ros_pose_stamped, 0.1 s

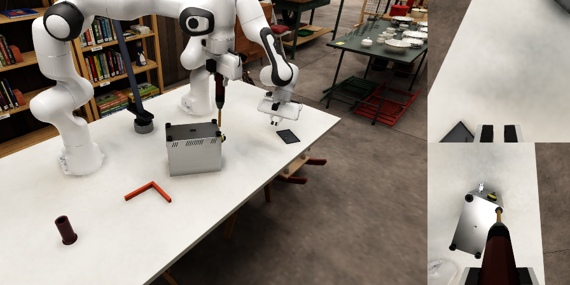R 513 43 424, 0 0 -100, 98 -21 0, 34. L 558 387 111, 15 -54 -83, -96 -28 1, 10. Camera 1175 -676 847, -57 58 -58, 72 70 0
right_pose: {position: {x: 0.5128, y: 0.0434, z: 0.4236}, orientation: {x: -0.779, y: -0.627, z: 0.000, w: 0.002}}
right_gripper: {position: 0.0336}
left_pose: {position: {x: 0.5577, y: 0.3870, z: 0.1114}, orientation: {x: 0.767, y: -0.572, z: 0.231, w: 0.179}}
left_gripper: {position: 0.0104}

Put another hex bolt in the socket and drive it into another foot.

right_pose: {position: {x: 0.5114, y: 0.0389, z: 0.4166}, orientation: {x: -0.779, y: -0.627, z: -0.001, w: 0.003}}
right_gripper: {position: 0.0237}
left_pose: {position: {x: 0.5654, y: 0.4322, z: 0.0834}, orientation: {x: 0.800, y: -0.570, z: 0.149, w: 0.110}}
